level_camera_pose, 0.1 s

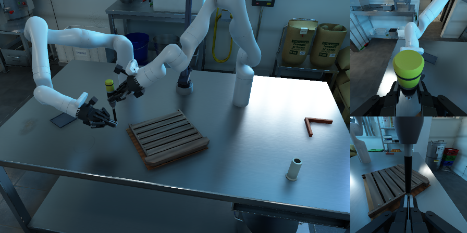R -283 784 966, 92 36 -18, -19 0 -98, 2. L -249 637 960, -81 58 9, 11 0 99, 31. Camera 914, 0 61 79, 100 0 0
R429696491592536482481500402002 L438659490419558509511500599031

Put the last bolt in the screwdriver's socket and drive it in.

R429696491592536482481500402000 L438660490419558509511500599000
